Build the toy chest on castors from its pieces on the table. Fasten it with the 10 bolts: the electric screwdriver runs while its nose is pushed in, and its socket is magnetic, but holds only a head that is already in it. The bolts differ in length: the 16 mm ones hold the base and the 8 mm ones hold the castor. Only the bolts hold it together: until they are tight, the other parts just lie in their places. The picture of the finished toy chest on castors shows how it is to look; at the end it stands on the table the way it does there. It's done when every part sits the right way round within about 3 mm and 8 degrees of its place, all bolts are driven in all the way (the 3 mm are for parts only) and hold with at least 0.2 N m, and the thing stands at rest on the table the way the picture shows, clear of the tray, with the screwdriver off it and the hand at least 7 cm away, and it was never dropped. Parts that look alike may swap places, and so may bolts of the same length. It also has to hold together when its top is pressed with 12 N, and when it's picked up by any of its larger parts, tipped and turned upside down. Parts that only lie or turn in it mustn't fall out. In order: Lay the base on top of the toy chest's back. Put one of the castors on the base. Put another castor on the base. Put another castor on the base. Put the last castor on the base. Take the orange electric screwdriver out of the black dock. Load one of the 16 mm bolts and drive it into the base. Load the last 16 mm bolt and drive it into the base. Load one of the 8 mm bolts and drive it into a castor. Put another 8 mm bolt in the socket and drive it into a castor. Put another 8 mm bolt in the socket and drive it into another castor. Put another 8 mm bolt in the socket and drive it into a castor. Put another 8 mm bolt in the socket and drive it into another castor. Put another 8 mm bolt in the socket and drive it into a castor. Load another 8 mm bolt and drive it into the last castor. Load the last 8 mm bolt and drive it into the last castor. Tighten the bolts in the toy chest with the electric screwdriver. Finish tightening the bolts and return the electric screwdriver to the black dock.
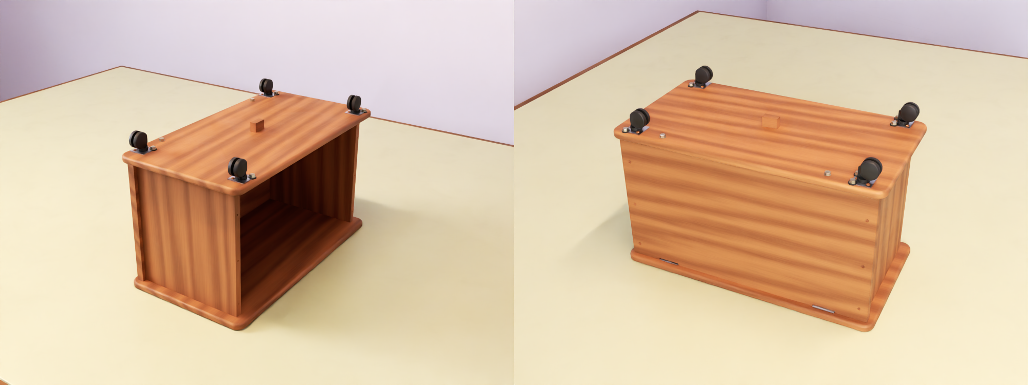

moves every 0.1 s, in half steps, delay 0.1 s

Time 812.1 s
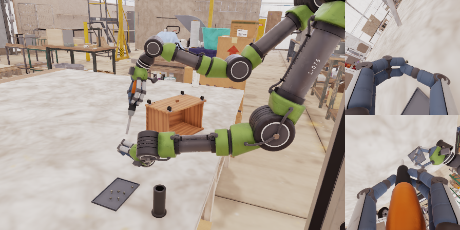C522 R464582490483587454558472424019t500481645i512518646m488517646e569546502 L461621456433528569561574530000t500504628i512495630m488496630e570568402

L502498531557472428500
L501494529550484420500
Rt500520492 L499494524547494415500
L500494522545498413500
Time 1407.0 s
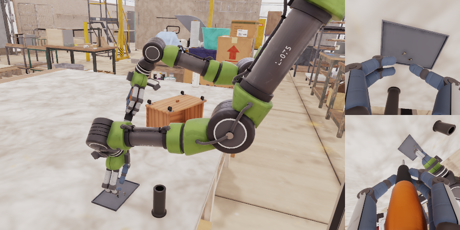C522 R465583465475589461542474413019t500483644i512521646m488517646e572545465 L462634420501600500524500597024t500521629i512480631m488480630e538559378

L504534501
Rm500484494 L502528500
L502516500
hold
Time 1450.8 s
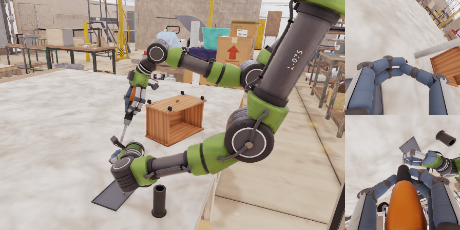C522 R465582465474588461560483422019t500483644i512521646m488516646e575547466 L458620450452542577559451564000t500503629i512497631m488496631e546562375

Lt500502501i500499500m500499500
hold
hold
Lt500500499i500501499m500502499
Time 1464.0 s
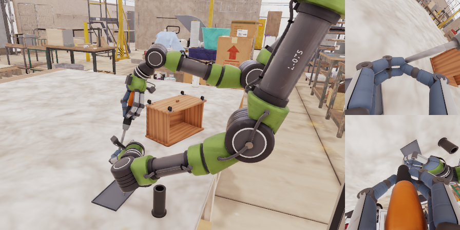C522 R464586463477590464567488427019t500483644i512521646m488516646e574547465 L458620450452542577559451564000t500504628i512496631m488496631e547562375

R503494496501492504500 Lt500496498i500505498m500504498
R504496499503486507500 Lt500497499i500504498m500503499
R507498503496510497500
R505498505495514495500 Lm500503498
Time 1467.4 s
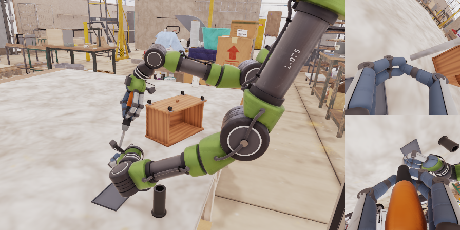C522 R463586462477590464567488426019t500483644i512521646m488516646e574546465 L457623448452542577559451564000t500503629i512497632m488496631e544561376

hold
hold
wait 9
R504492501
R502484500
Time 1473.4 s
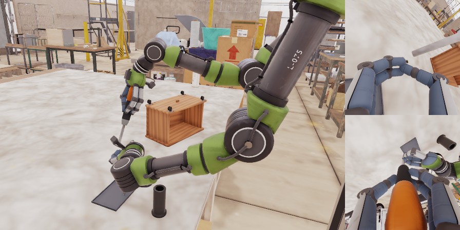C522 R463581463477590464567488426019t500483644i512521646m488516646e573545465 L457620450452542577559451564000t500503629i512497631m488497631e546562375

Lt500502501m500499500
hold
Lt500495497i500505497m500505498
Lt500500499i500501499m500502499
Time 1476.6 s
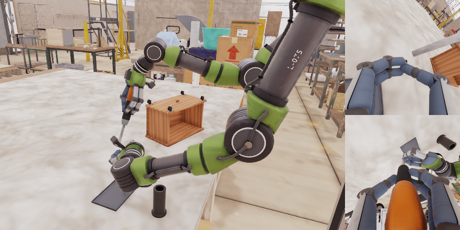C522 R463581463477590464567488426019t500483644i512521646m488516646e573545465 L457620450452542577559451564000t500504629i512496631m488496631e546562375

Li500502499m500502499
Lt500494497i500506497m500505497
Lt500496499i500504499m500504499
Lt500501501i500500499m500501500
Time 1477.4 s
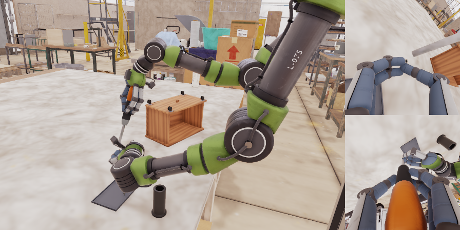C522 R463581463477590464567488426019t500483644i512521646m488516646e573545465 L457620450452542577559451564000t500504629i512496631m488496631e546562375

Lt500496498i500504498m500504498
Lt500501501i500499500m500500499
Lt500501500i500500499
hold
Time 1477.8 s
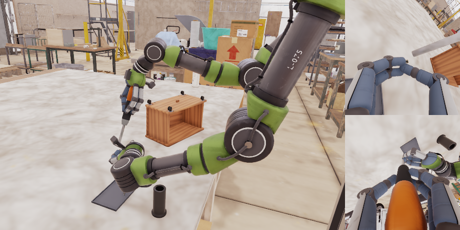C522 R463581463477590464567488426019t500483644i512521646m488516646e573545465 L457620450452542577559451564000t500504629i512497631m488496631e546562375

Lt500496498i500504498m500504498
Lt500498499i500502499m500502499
Lt500496499i500504499m500504499
Lt500501500i500500499m500501500
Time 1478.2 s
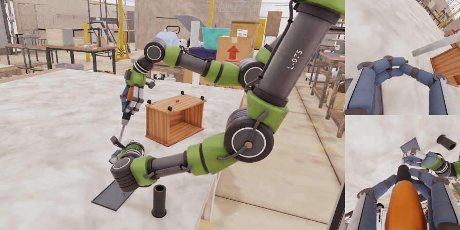C522 R463581463477590464567488426019t500483644i512521646m488516646e573545465 L457620450452542577559451564000t500503628i512497631m488496630e546562375

hold
Lt500501501i500499500m500500499
Lt500495498i500504498m500504498
Lm500503498
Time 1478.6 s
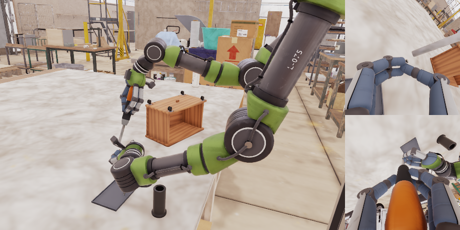C522 R463581463477590464567488426019t500483644i512521646m488516646e573545465 L457620450452542577559451564000t500504629i512496631m488496630e546562375

R506492503 Lt500496498
R507486505 Lt500502501i500499500m500499500
R512472512
R517454518 Lm500501500
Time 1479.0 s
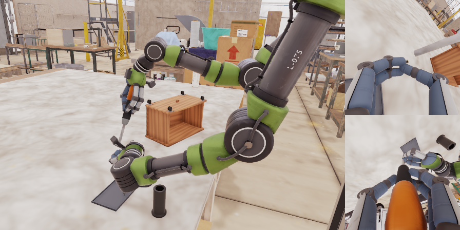C522 R463580463477590464566488426019t500483644i512521646m488516646e573546465 L457620450452542577559451564000t500503629i512496631m488496631e546562375

R520438524 Lt500500499i500501499m500502499
R523428529 Lt500499499
R521432530 Li500502499m500502499
R515446525 Lt500498499i500502499
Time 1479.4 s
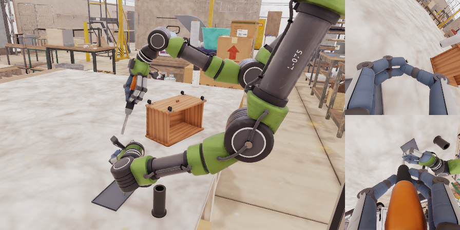C522 R466570467476590464566488426019t500483644i512521646m488516646e573546467 L457620450452542577559451564000t500504628i512496631m488496631e546562375

R509464516 Lt500494497i500506497m500505497
Lt500496499i500504499m500503499
R504490503 Lt500501501i500500499m500501500
Lt500502501i500499500m500499500
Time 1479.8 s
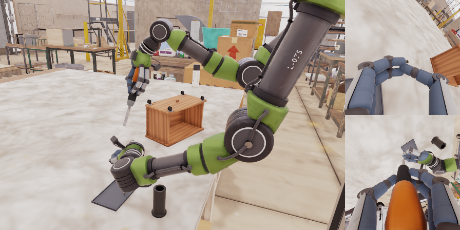C522 R467565470477590464566488426019t500483644i512521646m488516646e572545468 L457620450452542577559451564000t500503629i512497631m488497631e546562375

hold
Lt500496498i500504498m500504498
Lt500499499i500501499m500501499
R504496501 Lt500495498i500504498m500504498
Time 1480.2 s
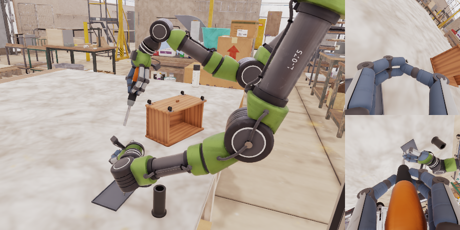C522 R467565470477590464566488426019t500483644i512521646m488516646e572545468 L457620450452542577559451564000t500503629i512497631m488496631e546562375

Lt500501501i500500499m500500499
hold
Li500499500
Lt500496498i500504498m500504498
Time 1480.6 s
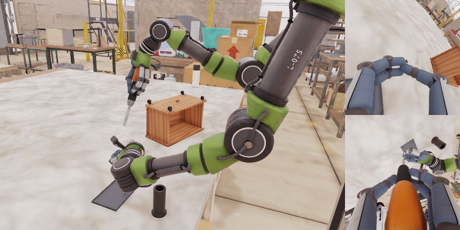C522 R467565470477590464566488426019t500483644i512521646m488516646e572545468 L457620450452542577559451564000t500504629i512496631m488496630e546562375

Lm500504499
hold
Lt500502501i500499500m500500501
hold
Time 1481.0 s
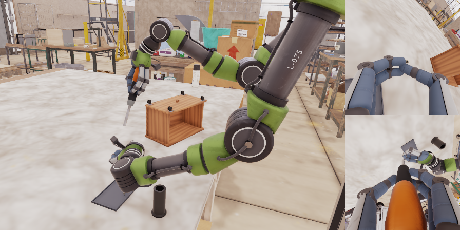C522 R467565470477590464566488426019t500483644i512521646m488516646e572545468 L457620450452542577559451564000t500503629i512497631m488496631e546562375

hold
Li500500499m500500499
Li500501499m500501499
Lt500499499
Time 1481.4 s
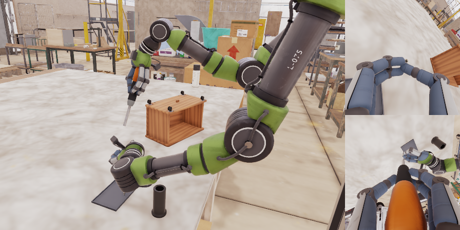C522 R467565470477590464566488426019t500483644i512521646m488516646e572545468 L457620450452542577559451564000t500505629i512496631m488496631e546562375

Li500502499m500501499
hold
Lt500494497i500506497m500505497
Lt500496498i500504498m500504498
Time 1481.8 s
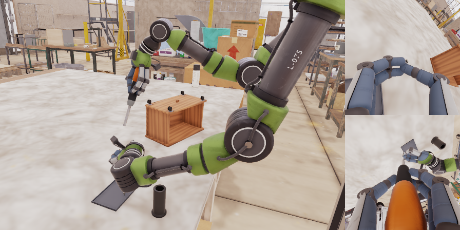C522 R467565470477590464566488426019t500483644i512521646m488516646e572545468 L457620450452542577559451564000t500504629i512496631m488496631e546562375

hold
Lt500502501i500499500m500499500
hold
hold
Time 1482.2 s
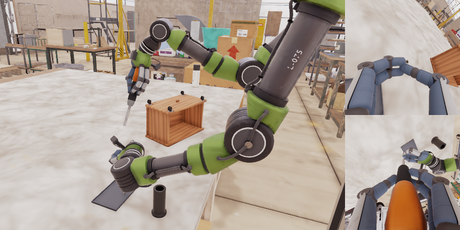C522 R467565470477590464566488426019t500483644i512521646m488516646e572545468 L457620450452542577559451564000t500504629i512497631m488496631e546562375

Lt500499500i500501499m500502499
Lt500498499
hold
Lt500496498i500505498m500504498
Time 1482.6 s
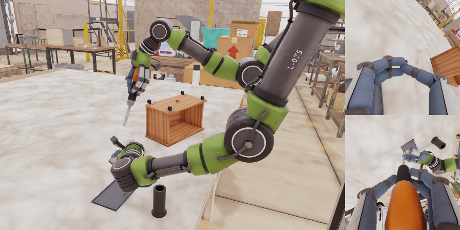C522 R467565470477590464566488426019t500483644i512521646m488516646e572545468 L457620450452542577559451564000t500504629i512496631m488496631e546562375

Li500504498
hold
Lt500502501i500499500m500499500
hold
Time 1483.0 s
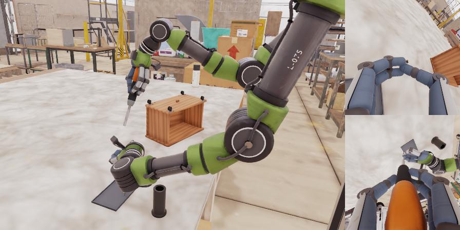C522 R467565470477590464566488426019t500483644i512521646m488516646e572545468 L457620450452542577559451564000t500503629i512497631m488497630e546562375

R504498501
R503504496 Lt500499500i500501499m500502499
R502514492 Lt500498499
R497532483
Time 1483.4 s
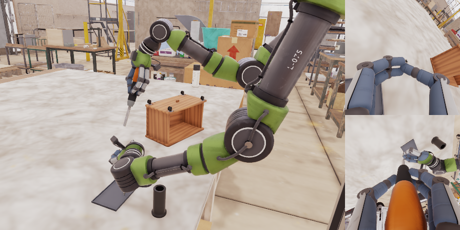C522 R467566470477590464566488426019t500483644i512521646m488516646e572545468 L457620450452542577559451564000t500504629i512496631m488496631e546562375

R494550476 Lt500495498i500505498m500504498
R493562472 Lt500496498i500504498
R493566472
R494552478 Lt500502501i500499500m500499500
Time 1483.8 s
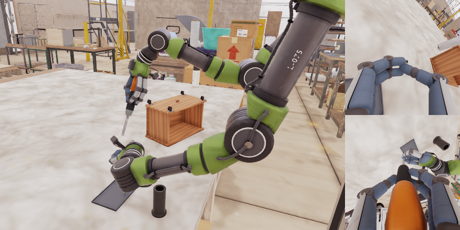C522 R466574466477590464567487426019t500483644i512521646m488516646e573546466 L457620450452542577559451564000t500503629i512497631m488496630e546562375

R495534485
hold
Lt500500499i500501499m500502500
Lt500499499m500502499
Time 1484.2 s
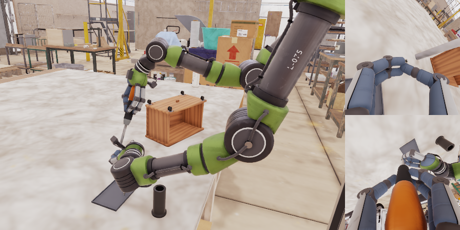C522 R465581463477590464567487426019t500483644i512521646m488516646e574546465 L457620450452542577559451564000t500504629i512496631m488495631e546562375

R504496501
Lm500502499
hold
hold
Li500501499
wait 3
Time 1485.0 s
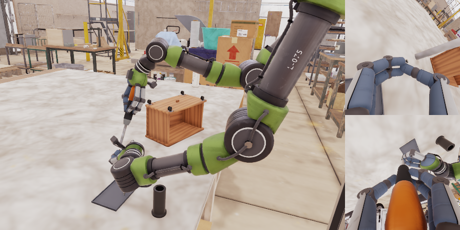C522 R465581463477590464567488426019t500483644i512521646m488516646e574546465 L457620450452542577559451564000t500504629i512496631m488496631e546562375

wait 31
R502500500499506496500
R502506502496518491500
R500510502494528487500
R500514502493532484500
R498512502494526487500
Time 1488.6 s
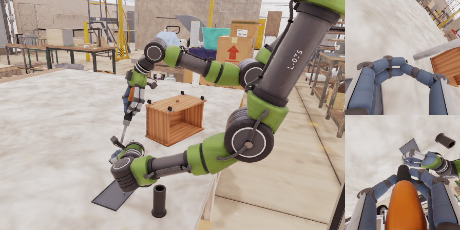C522 R464582463477590464560483422019t500483644i512521646m488516646e572545465 L457620450452542577559451564000t500504629i512496631m488496631e546562375

R500510500 L504496499
R502506498
R503506496
R502504498
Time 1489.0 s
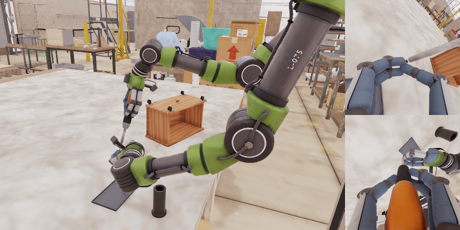C522 R464585463479591464549478416019t500483644i512521646m488516646e570543464 L458620450452542577559451564000t500504629i512496631m488496631e547562375

R502502498
R502500500502494502500
R502498500505484507500
R502498502503488505500
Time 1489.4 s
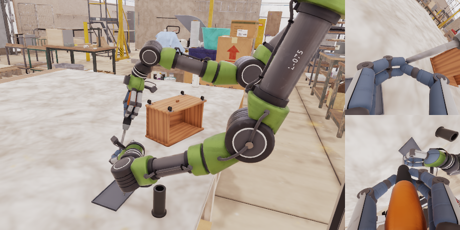C522 R463586463479591464550478416019t500483644i512521646m488516646e570543464 L458620449452542577559451564000t500504629i512496631m488496631e547562375

R502496500498506498500
R502496500496524491500 L502498500
R504496499494532489500
R506498499497518493500 L502498500
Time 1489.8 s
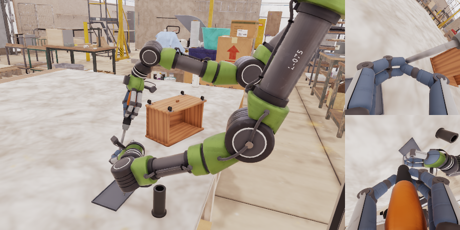C522 R463586463479591464550478416019t500483644i512521646m488516646e570543464 L458620450452542577559451564000t500504629i512496631m488496631e546562375

R508498502502496502500
R506498503506476509500 Lt500494497i500506497m500505497
R504496503508466514500 Lt500499500i500501499m500501499
R502498502504480509500 Lt500496498i500504498m500504498
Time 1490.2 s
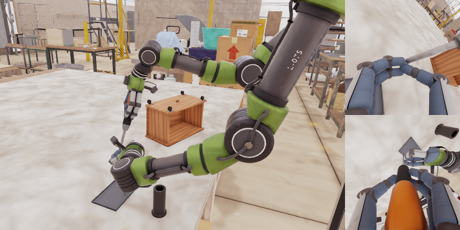C522 R464586463479591464547477415019t500483644i512521646m488516646e570543464 L458620449452542577559451564000t500503628i512497631m488496631e546562375

R500500500498504498500 Lt500501501i500499500m500499500
R502500500496520491500 Lt500497498i500504498m500503498
R502498500496522491500
hold
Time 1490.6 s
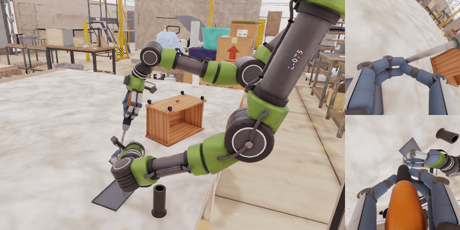C522 R463586463479591464551478417019t500483644i512521646m488516646e570543464 L458620450452542577559451564000t500503629i512496631m488496631e546562375

R504496501498508498500 Lt500496498m500504498
hold
Lt500495497i500505497m500504498
Lm500505498
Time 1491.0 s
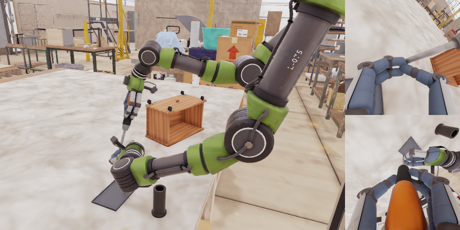C522 R463586463478591464545476414019t500483644i512521646m488516646e569543464 L458620450452542577559451564000t500503629i512497631m488497630e546562375

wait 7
R504496501502500500500
Lt500496498i500504498m500503498
L502498500t500497498
L502500498t500498499m500502499
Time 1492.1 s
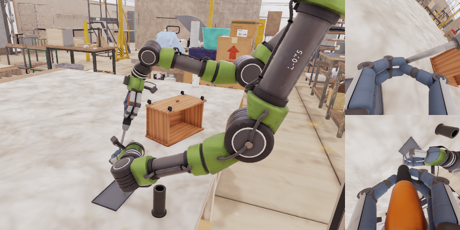C522 R463586463478591464545476414019t500483644i512521646m488516646e569543464 L458620450452542577559451564000t500503629i512497631m488497631e546562375

Li500503498
L503502496
R502496500 L501506496t500498499
L499510494t500502500i500499499m500499499
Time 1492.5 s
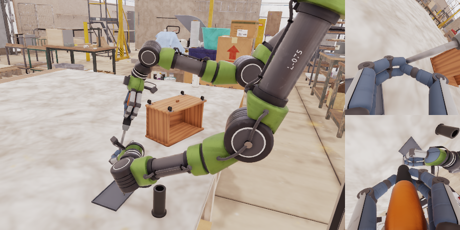C522 R463586463478591464545477414019t500483644i512521646m488516646e569543464 L457620449452542577559451564000t500503629i512497631m488497631e546562375

Ri500482494 L500512492
Rt500520491 L501512494t500498500i500502499m500502499
L501510494t500500501i500499500m500501500
R504496501 L504496501t500501500
